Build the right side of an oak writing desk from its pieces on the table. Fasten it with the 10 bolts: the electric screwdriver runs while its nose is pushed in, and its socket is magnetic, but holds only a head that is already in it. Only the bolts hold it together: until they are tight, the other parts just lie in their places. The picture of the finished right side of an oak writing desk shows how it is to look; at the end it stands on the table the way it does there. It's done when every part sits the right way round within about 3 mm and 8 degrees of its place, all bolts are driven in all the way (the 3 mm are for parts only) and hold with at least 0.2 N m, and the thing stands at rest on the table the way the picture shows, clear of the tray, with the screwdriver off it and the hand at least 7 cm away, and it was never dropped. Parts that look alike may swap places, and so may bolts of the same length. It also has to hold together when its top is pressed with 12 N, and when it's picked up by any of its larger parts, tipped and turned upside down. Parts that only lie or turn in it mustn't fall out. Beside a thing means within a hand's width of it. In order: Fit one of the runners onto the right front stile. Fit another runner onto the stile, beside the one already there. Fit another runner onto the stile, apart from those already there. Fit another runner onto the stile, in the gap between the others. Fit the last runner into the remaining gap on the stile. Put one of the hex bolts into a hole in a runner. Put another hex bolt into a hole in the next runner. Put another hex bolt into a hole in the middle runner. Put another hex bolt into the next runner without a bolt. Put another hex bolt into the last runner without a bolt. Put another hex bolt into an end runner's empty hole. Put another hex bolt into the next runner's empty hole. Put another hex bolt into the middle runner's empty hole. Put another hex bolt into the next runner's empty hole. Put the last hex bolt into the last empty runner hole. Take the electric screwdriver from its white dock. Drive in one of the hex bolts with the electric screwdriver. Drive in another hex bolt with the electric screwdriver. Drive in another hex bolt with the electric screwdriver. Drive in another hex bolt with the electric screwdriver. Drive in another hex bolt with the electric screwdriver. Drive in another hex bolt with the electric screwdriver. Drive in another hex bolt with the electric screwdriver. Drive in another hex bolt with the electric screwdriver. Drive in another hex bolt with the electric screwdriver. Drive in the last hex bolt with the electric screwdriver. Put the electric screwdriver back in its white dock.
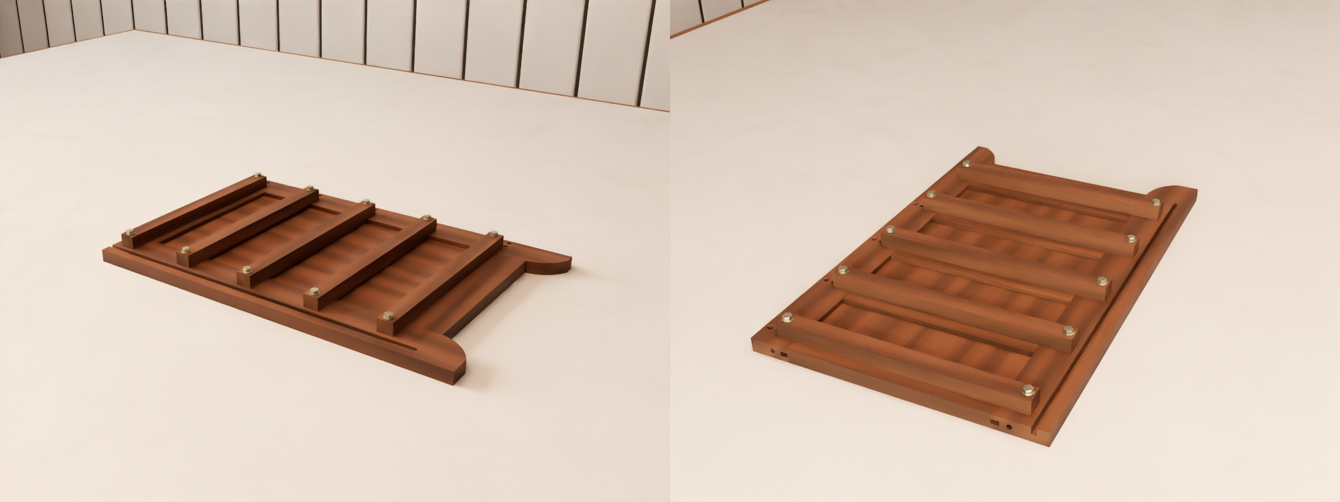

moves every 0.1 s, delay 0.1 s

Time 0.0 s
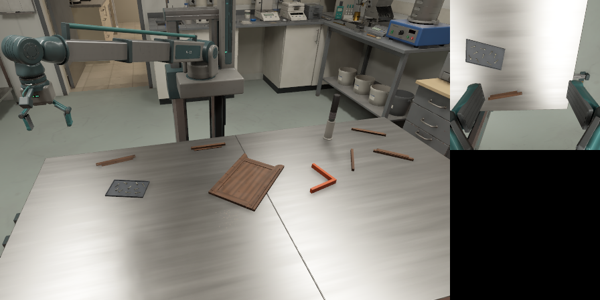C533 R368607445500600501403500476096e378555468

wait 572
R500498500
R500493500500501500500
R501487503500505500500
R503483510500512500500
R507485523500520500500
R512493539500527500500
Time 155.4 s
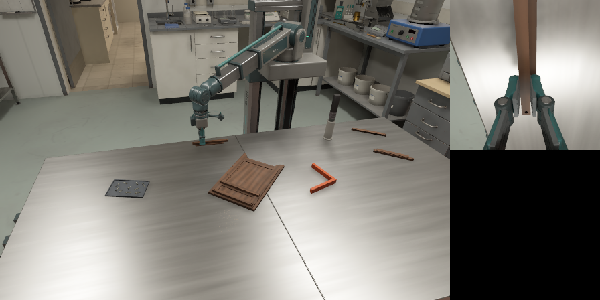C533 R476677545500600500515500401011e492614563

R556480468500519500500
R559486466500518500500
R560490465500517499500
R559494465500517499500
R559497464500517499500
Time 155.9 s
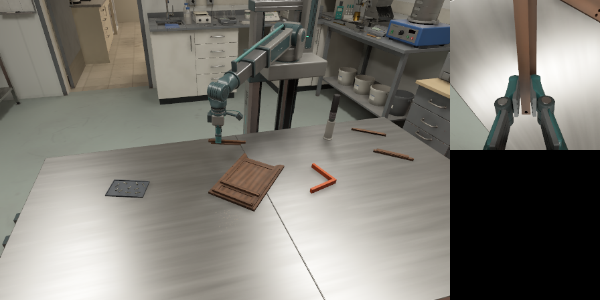C533 R498670532499600500489500401011e512609552

R559501465500518500500
R559506466500519500500
R557512469500520500500
R551518472499520499500
R538521479499517499500
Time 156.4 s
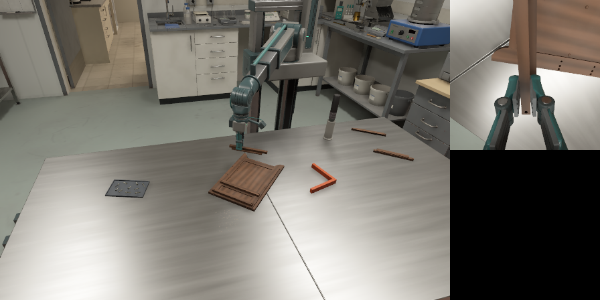C533 R521672519499600501465501406011e531611540

R524521487499513499500
R512519493500508499500
R505517497500505500500
hold
hold
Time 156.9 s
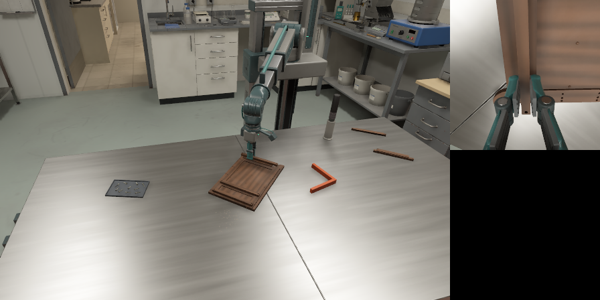C533 R529680514500600500451500413011e536618537

R500502500
hold
hold
hold
hold
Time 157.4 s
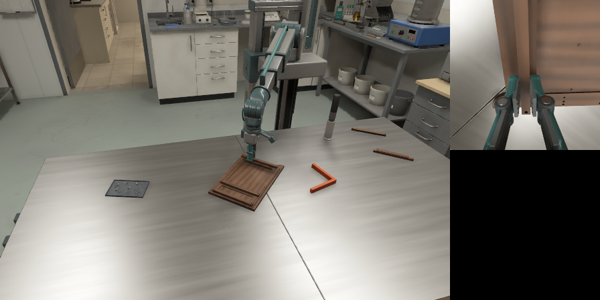C533 R529681514500600500450500413011e536618537

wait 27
R500501500
R499503499500500499500
R499506499501500499500
R499509499
R500510499502500499500
R500509499
R500507500
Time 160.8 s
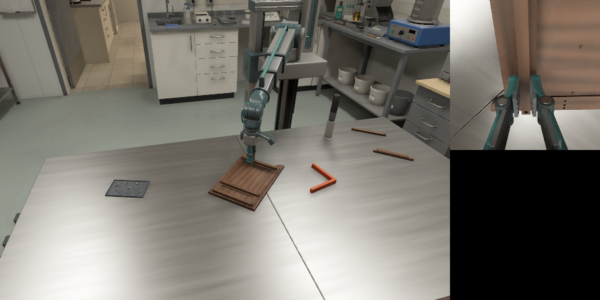C533 R529683513501600502450502413011e535621536

R500505500
R500504500
R499503500
hold
R498502500
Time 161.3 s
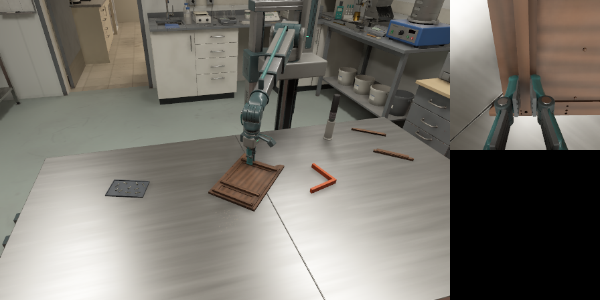C533 R529685513502600502450502413011e535622536

R497502500
hold
R497502501
hold
R499502501
hold
R500502501
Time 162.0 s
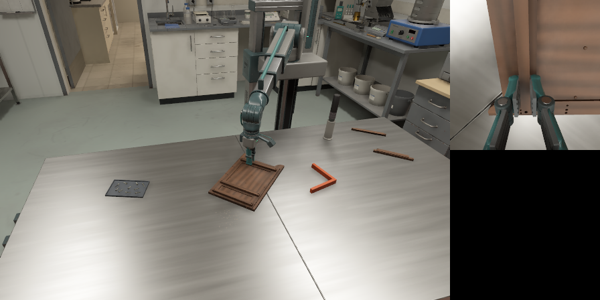C533 R528685514501600502451502413011e535622536

hold
R500502500
hold
R500501500
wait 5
R500500500500500500515
R501500500500500500513
hold
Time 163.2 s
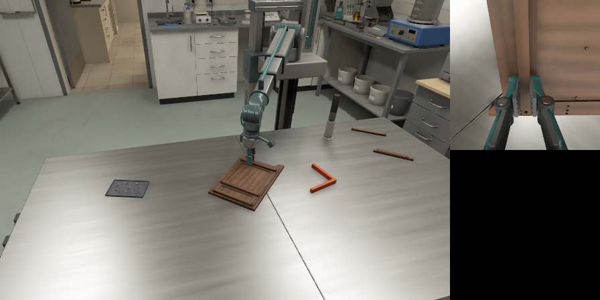C533 R528686514501600502451502413011e535623536

hold
hold
hold
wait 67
R500498500
R500494500
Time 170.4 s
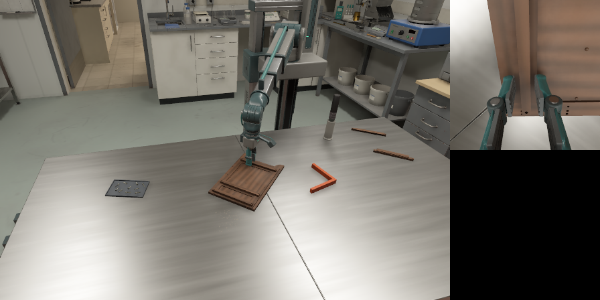C533 R528685514501600502451502413024e535623536

R503487501
R513477503
R527470505499499500500
R544470508
R557475509500499500506
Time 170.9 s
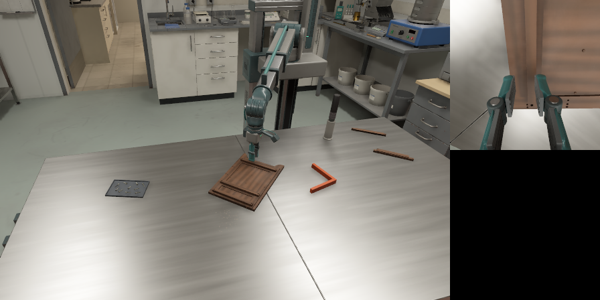C533 R535677515501600502451502413024e541615538

R566479510500499500500
R570483511
R571486513
R571488513
R570489512
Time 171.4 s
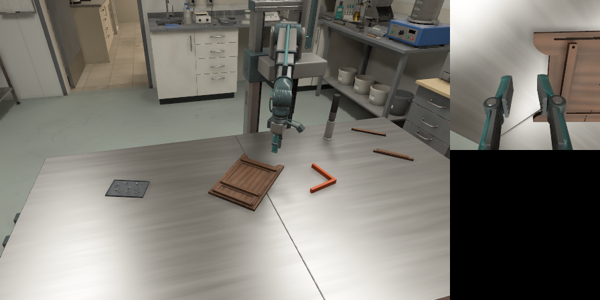C533 R562670519500600502452502412030e565609544

R570490511500499499500
R570491510
R571492510
R571493511
R570493512
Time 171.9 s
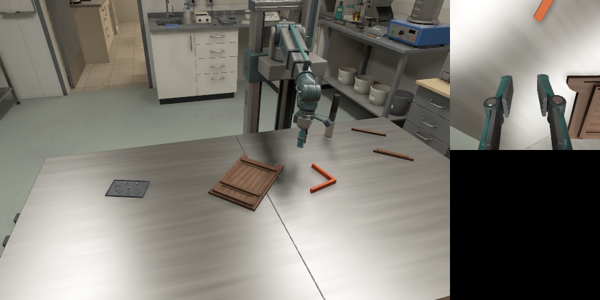C533 R590666524500600502452502412030e588606548

R571495512499499500500
R573497512
R573499511
R573500512
R572500512
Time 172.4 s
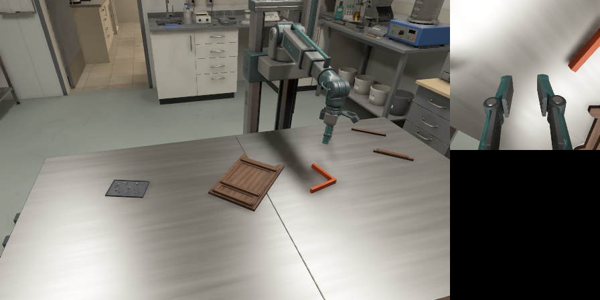C533 R618665528500600501453501412030e612605553

R572500512
R572500511500499499500
R571501511
R571503511
R570505511
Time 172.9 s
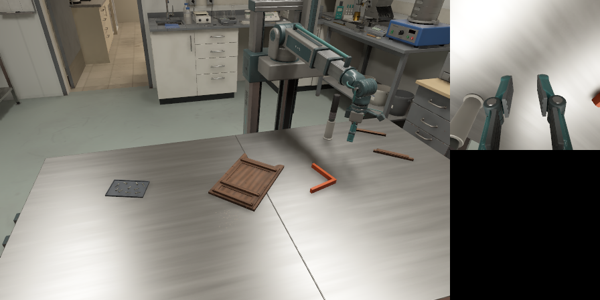C533 R646665533500600501454501411030e636605556

R570507512
R570510512500499500500
R570513511
R565515509
R551517507
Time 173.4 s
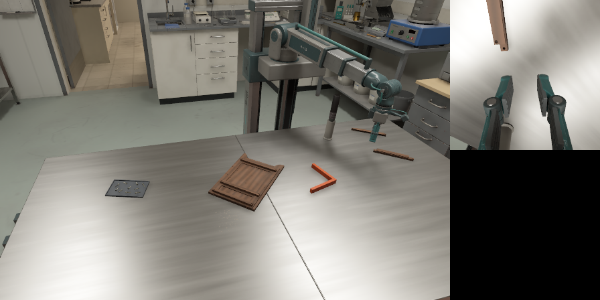C533 R674669537499600501455500411030e660609558

R535517505500499499500
R519515502
R509511501
R503507500
hold
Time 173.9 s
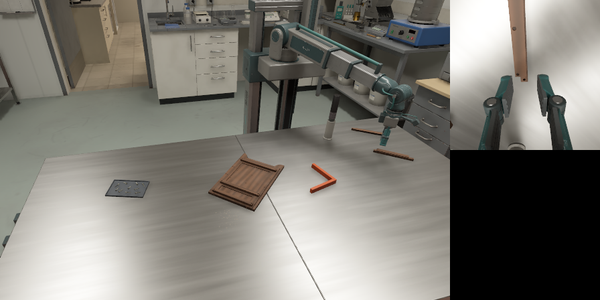C533 R683675538500600501455500410030e668613559

hold
hold
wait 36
R502501500
R505502501
R510506502
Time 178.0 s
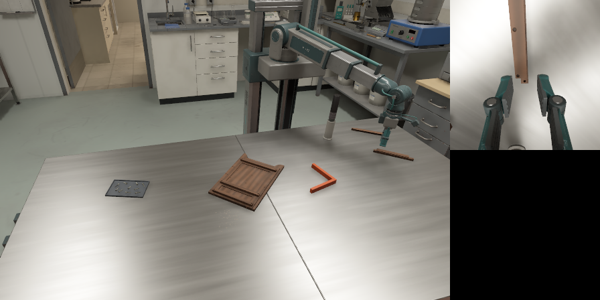C533 R683675538500600501455501410030e668614559

R514512504
R516517505
R513519504
R508517502
R504514500
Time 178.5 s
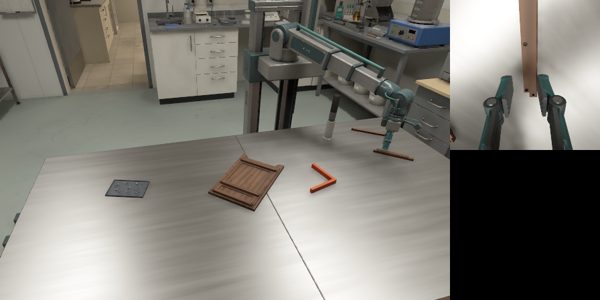C533 R688681540500600501455500410030e673619559

R501511499
R501509499
R500507499
R500505500
hold
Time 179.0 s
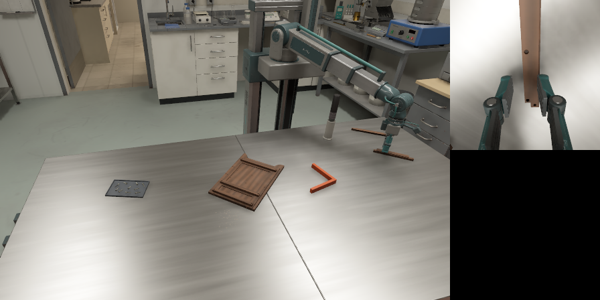C533 R689685539500600501455501410030e673622559

hold
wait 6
R500502499
R500502498
R499501497
R499501496
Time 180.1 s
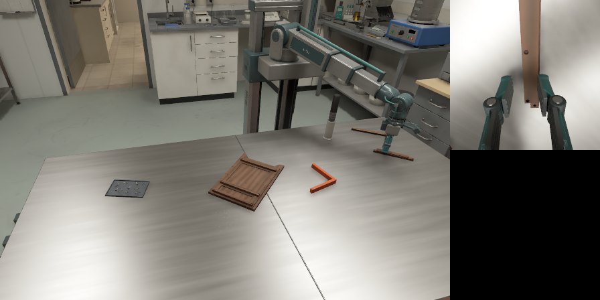C533 R689685539500600500455500410030e673622559

R498501495
R499501495
R499502495
R498503495
R497502495
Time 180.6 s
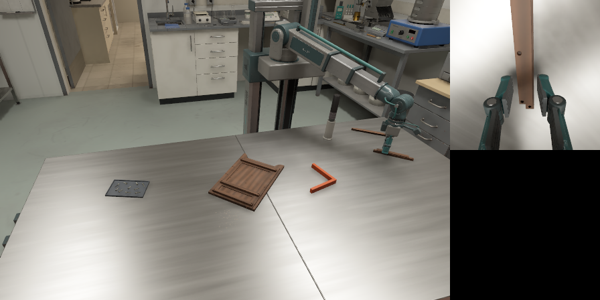C533 R688685537500600501455501411030e673622557

R496502494
R497501494
R497500493
R497500493
hold
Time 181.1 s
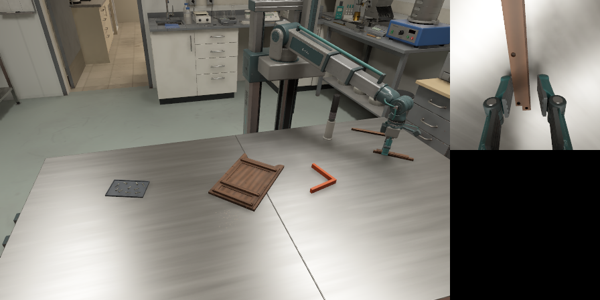C533 R687686535500600501455501410030e672623555

hold
hold
hold
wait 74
R500498500
R500496500500499500500
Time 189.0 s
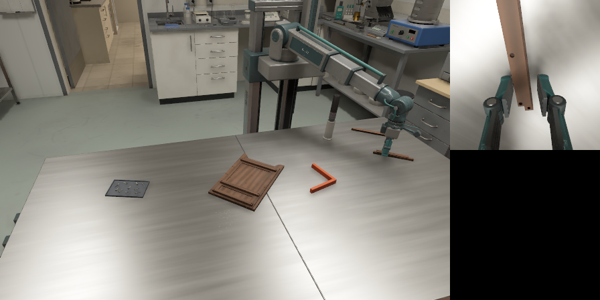C533 R686686534500600501455501410030e671623554

R500493500
R500490500500498500500
R501489503500497500500
R503490506500496500500
R503495509500495500500
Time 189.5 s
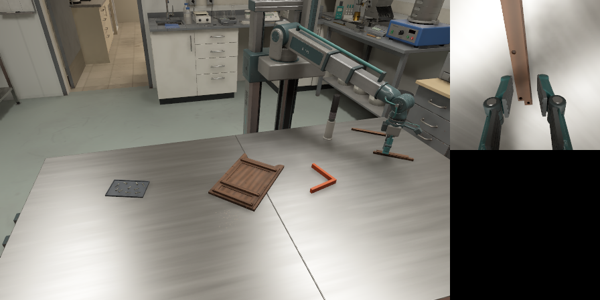C533 R687682535500600500458501409030e671620555

R503501508500495500500
R502505506500496500500
R501507503500497500500
R501508502
R500508501
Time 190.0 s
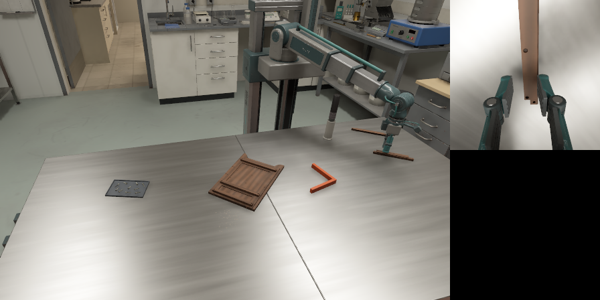C533 R687683537500600500463500407030e672621557

R500506501
hold
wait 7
R500502500
R499502499
R499502497
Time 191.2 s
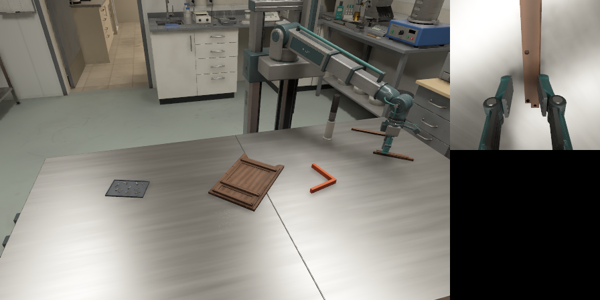C533 R687685537500600500463500407030e672622557

R498502496
R498502495
R498502495
R499502495
R499503496
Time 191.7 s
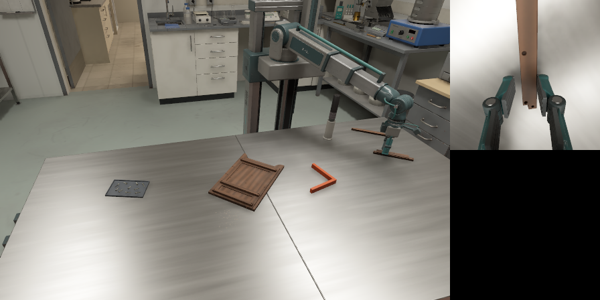C533 R687685536500600500463500407030e672622556

R498503496
R498504495
R498503494
R498502493
R497501493
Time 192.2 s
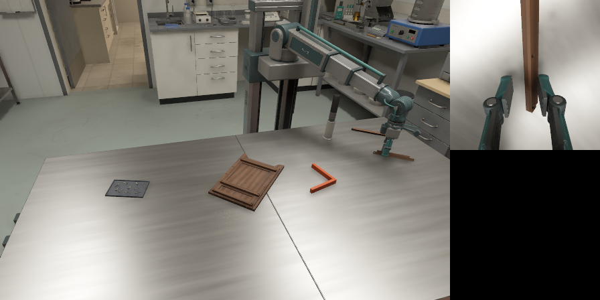C533 R686686534500600500463500407030e671623554

R497500494
hold
hold
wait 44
R500497500
R500494500
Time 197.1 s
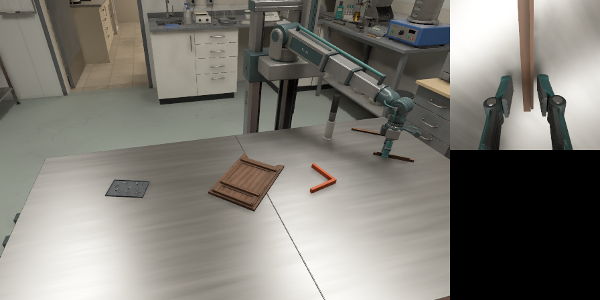C533 R685686532500600500463500407030e670623552

R500490500
R501488502
R502488506
R504490510
R505494513
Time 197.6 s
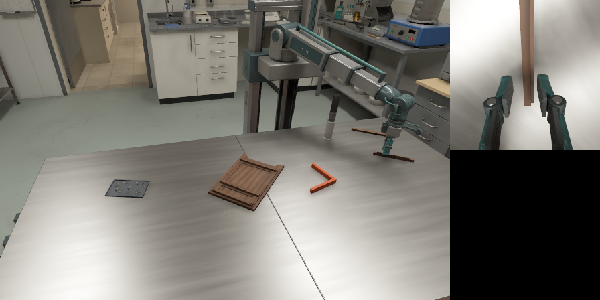C533 R686682533500600500463500407030e671619554

R505498512
R504502509
R502505506
R501507503
R500508501
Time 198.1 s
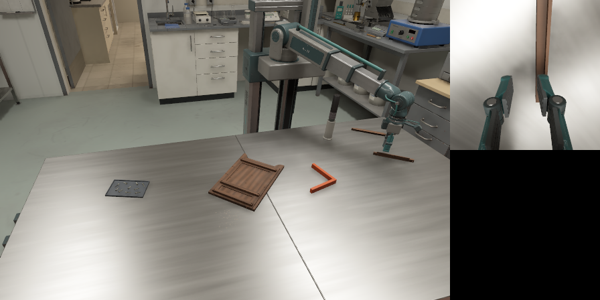C533 R687682537500600500463500407030e672620557

R500506498
R499504496
R498502495
R497502494
R497502493
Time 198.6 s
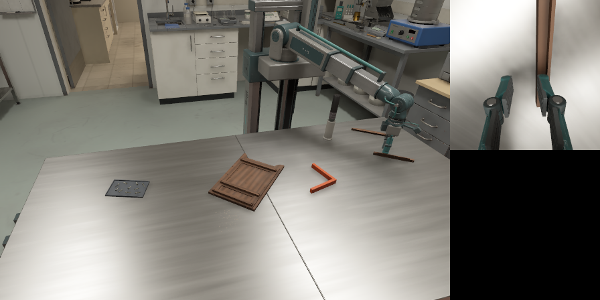C533 R687684536500600500463500407030e672621556

R496502493
R496502492
R496502492
R497503492
R498503493
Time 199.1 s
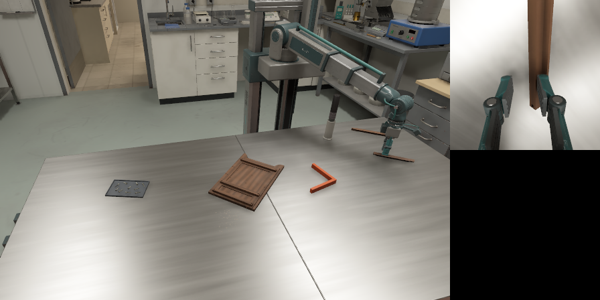C533 R685685533500600501463501407030e670622553

R498502493
R498501493
R497500493
R497499493
hold
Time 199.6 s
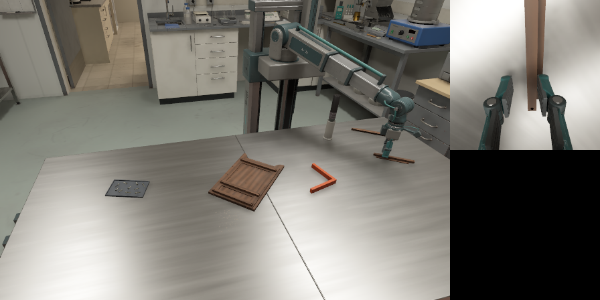C533 R684685530500600500463501407030e670623550

hold
hold
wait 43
R500502499
R500504499
R500506498
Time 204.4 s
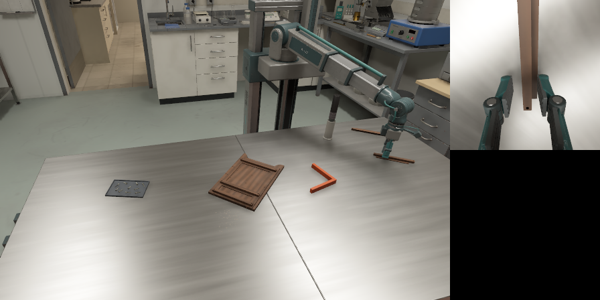C533 R684685529500600500463500407030e670623550

R499506498
R499504498
hold
hold
R500501500500501500470
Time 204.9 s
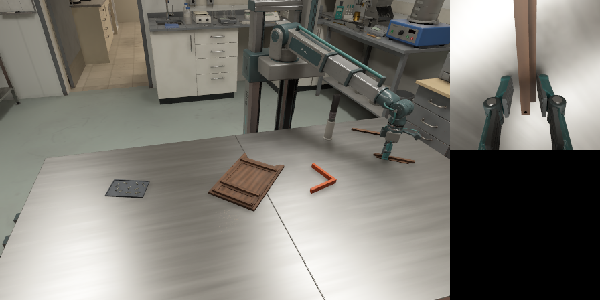C533 R684687529500600500463500407030e669624549

hold
hold
R500500500
hold
hold
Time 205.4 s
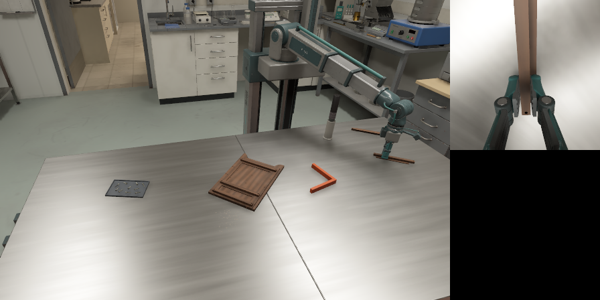C533 R684687529500600500462500407011e669624549

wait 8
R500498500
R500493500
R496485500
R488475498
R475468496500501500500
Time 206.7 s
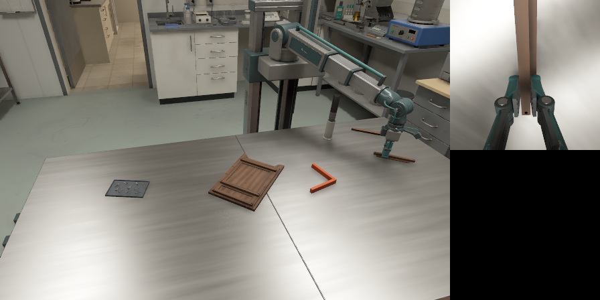C533 R683684528500600500462500407011e668621549

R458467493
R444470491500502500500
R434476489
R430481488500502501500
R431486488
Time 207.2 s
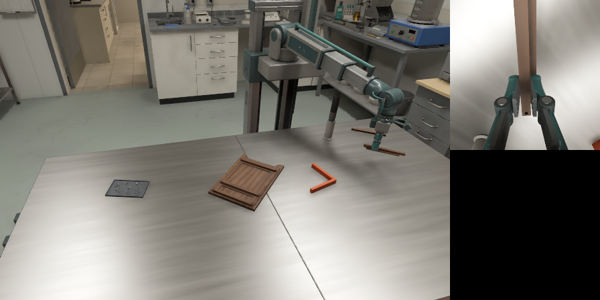C533 R662672525501600501460501408012e650611547

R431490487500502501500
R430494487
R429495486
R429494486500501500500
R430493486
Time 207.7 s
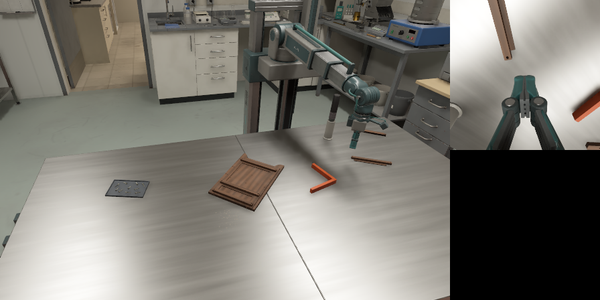C533 R634669520500600501459501409000e626608543

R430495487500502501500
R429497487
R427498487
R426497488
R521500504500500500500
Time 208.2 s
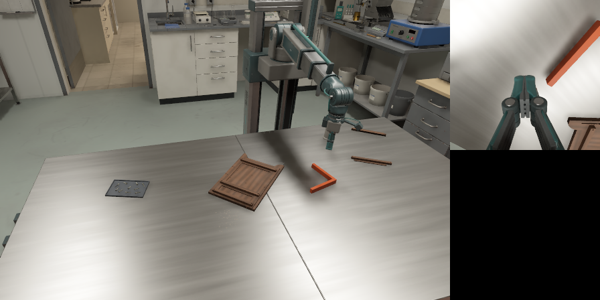C533 R606668514500600501457501410000e602607539

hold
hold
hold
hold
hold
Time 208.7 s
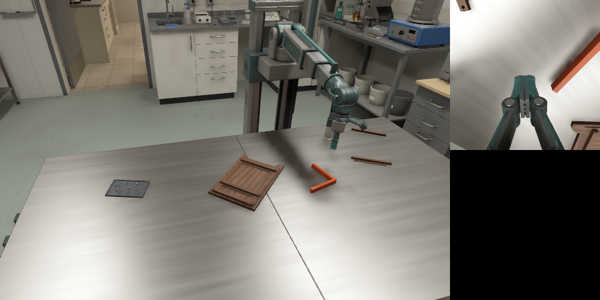C533 R617668516500600501457501410000e611607541

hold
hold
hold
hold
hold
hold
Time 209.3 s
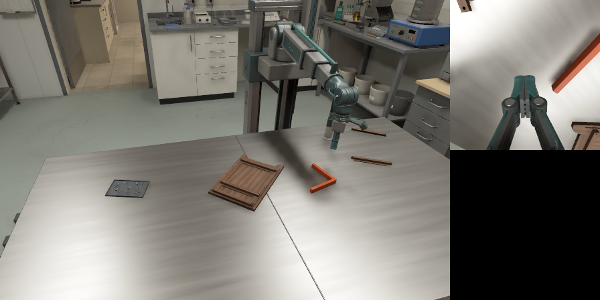C533 R617668516500600501457501410000e612607541

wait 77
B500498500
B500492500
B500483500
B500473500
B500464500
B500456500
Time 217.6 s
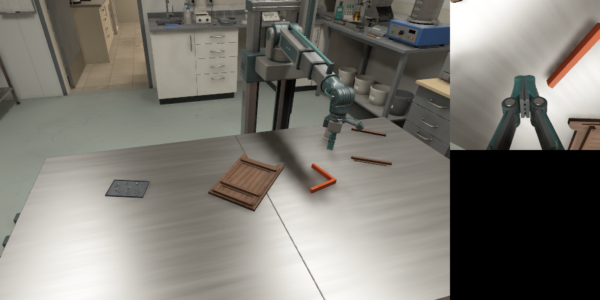C533 R610668514500600501457501410000e602607538

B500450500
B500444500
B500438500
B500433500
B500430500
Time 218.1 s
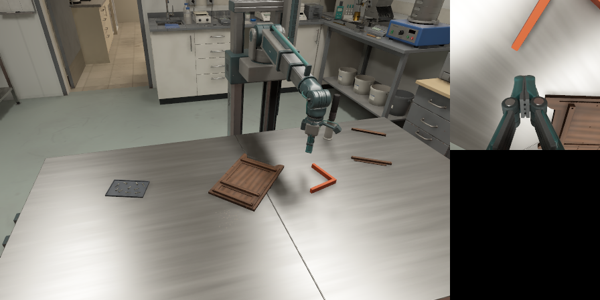C533 R582668508500600501457501410000e573607531

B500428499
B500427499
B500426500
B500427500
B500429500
